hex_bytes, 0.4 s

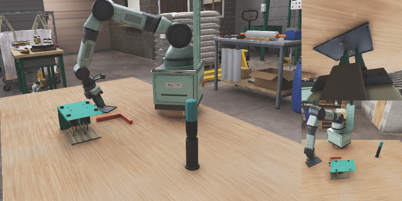R -299 459 1492, 29 90 32, -75 1 67, 22. Camera 479, -2 29 96, 100 5 0

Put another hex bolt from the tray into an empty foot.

7C17FE7888088487FEC3E
